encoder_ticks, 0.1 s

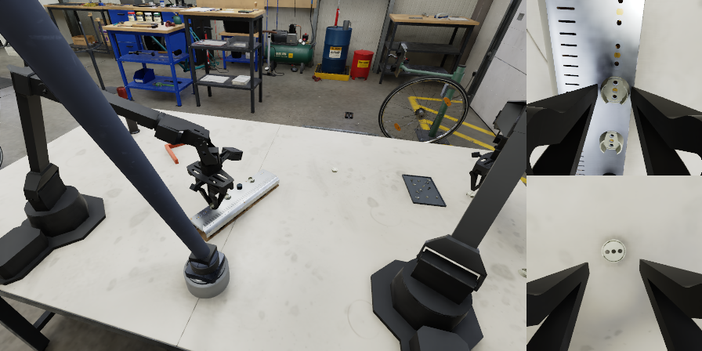R joints -28 31 80 -1 70 108, 487 -701 45, -1 -1 -100, 69 -72 0, 40. L joints 71 19 99 3 60 43, 193 63 52, -2 -5 -100, 44 90 -6, 26. Camera -310 -211 571, 77 20 -60, 26 -97 1
1727,2401,2953,2041,2839,3277,40,2854,2261,3170,2076,2732,2542,26

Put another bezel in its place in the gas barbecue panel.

1727,2401,2953,2041,2839,3277,40,2854,2261,3170,2076,2731,2542,31
